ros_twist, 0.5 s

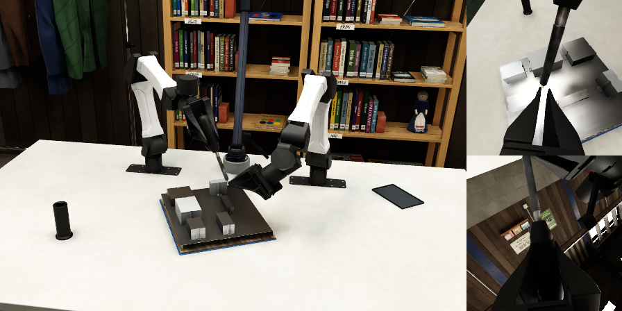R 377 -27 267, 86 51 -2, -49 83 26, 32. L 400 39 144, 11 -78 -61, -97 4 -23, 11. Camera 1689 208 791, -91 -12 -40, -14 99 2

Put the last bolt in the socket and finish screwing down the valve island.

right_twist: {linear: {x: 0.193, y: 0.015, z: -0.039}, angular: {x: -0.54, y: 0.22, z: -0.01}}
right_gripper: {position: 0.022}
left_twist: {linear: {x: -0.004, y: 0.044, z: 0.013}, angular: {x: 0.00, y: 0.01, z: -0.01}}
left_gripper: {position: 0.010}
